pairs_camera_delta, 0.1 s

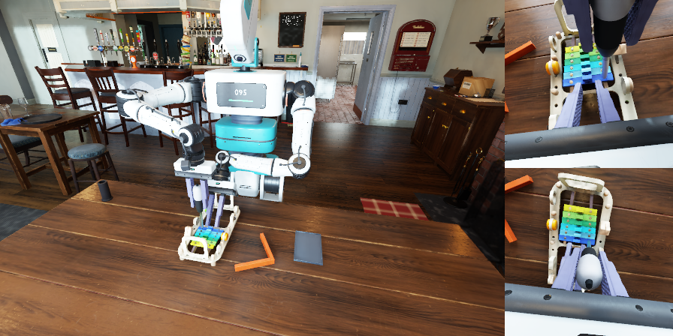R -188 128 857, 0 89 45, -98 -10 19, 34. L -152 212 918, -15 96 -22, -98 -10 19, 25. Base. Camera 644, 1 -89 -45

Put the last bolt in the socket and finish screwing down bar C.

R: position x=+0 y=+2 z=+1 rotation rx=+0.1 ry=+0.0 rz=+0.0 grip=-10 | L: position x=+1 y=+3 z=+1 rotation rx=+0.2 ry=+0.0 rz=+0.0
